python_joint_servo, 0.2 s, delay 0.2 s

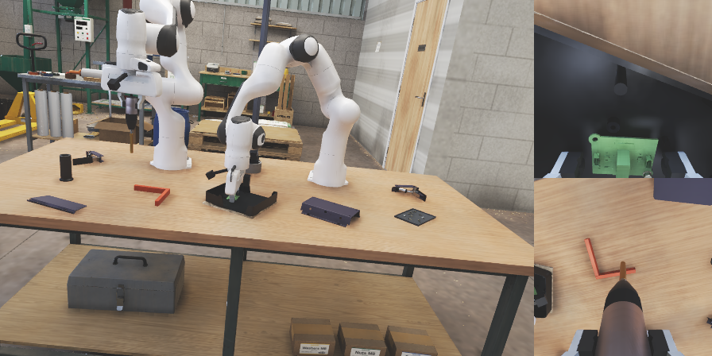R joints 18 -20 -21 139 -8 60 16, 499 -390 329, 0 0 -100, -24 -97 0, 37. L joints 76 35 -25 125 35 26 109, 424 -40 26, 0 0 -100, -100 9 0, 59. Camera 1781 46 527, -95 2 -30, -1 99 10
right.servo_j([0.314, -0.342, -0.361, 2.420, -0.136, 1.046, 0.282])
right.gripper.move(0.037)
left.servo_j([1.330, 0.619, -0.440, 2.184, 0.603, 0.460, 1.894])
left.gripper.move(0.059)

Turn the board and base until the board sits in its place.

right.servo_j([0.314, -0.344, -0.360, 2.419, -0.137, 1.049, 0.282])
right.gripper.move(0.027)
left.servo_j([1.375, 0.546, -0.498, 2.209, 0.545, 0.509, 1.937])
